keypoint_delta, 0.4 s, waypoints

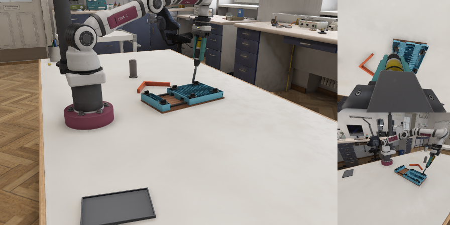R 132 272 1326, -9 100 -4, 57 1 -82, 33. Camera 1186, 0 38 93, 100 0 0

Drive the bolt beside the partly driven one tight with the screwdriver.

R492500495527501478490500532
